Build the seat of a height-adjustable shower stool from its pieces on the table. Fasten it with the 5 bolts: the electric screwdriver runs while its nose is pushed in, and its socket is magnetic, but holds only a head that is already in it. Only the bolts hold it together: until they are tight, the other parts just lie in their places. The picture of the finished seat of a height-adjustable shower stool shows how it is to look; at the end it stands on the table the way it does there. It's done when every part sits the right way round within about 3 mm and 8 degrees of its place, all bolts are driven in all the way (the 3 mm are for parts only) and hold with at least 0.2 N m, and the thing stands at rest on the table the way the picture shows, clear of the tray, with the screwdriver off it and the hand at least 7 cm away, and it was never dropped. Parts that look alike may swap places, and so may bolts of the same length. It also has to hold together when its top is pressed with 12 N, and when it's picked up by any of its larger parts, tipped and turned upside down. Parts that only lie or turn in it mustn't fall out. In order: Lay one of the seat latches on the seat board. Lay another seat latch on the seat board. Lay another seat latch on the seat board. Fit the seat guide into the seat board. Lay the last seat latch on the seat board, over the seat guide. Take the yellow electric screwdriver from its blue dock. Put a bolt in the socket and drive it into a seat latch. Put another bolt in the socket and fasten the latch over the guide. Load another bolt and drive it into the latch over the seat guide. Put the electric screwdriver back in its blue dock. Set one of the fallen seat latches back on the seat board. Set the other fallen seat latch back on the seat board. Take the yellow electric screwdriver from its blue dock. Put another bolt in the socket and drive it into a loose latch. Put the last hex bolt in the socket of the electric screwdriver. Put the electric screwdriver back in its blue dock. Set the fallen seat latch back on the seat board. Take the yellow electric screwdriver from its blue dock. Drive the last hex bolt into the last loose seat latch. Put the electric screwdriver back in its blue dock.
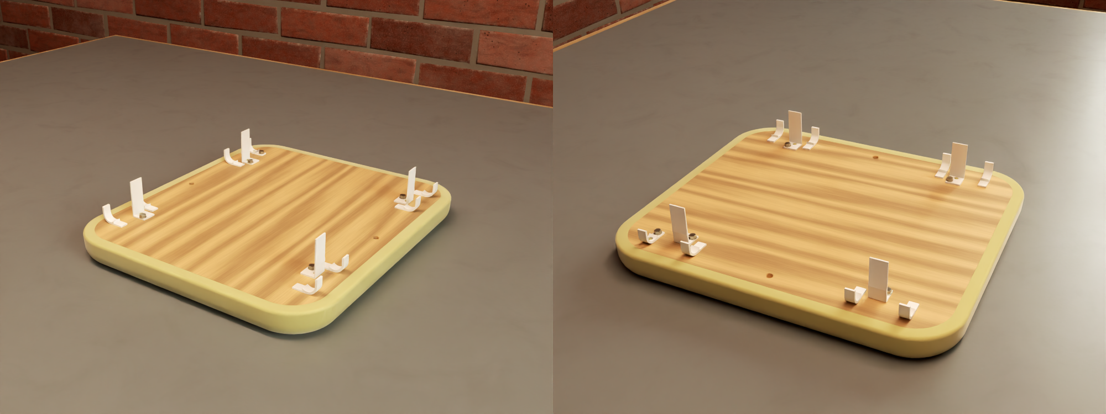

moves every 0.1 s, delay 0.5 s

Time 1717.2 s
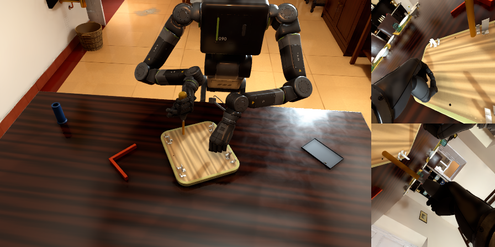C542 R483679459417503444556506417000t516555618i525546624m505538619r490539573l478537570e451692550 L531722451500600500559500581000t517460606i519449607m506456567r490458561l479459555e618681500

hold
hold
Rt501511495
hold
Rt502511494
hold
hold
Ri495491496
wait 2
Ri496489496
hold
Ri497488495
R502497500500500499500 L503499502t501497499i501503499m500500501r500501500
R506493496501501495500 L514497505501501499500t501492496i501507496
R511488490502503490500i493489495 L527495509503502497500t501491495i501508495m500500498r500500498l500500498
R515484485503505486500 L539493511505502496500t502487492i501511492
R517483482504505484500 L545493513506502495500i499509494m500500497r500499497l500499498
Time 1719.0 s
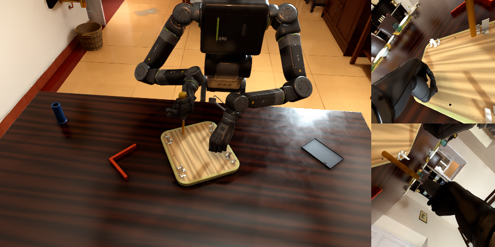C542 R483679459417503444556506417000t514554618i523549625m505538618r490539573l478537570e451692550 L531722451500600500559500581000t517460606i519449607m506456567r490458561l479459555e618681500

R517482481503505482500i496488495 L549493512506503496500i501510493m500500497r500499497l500499498
R517482482503505482500 L548494511506504497500i502511492m500499498
R516483482503505483500 L549496510506504497500t503491495i502507495m500500501r500501501l501501501
R515484484503505484500 L549499508506505498500t502497498i500501498m500503504r500501504l501502503
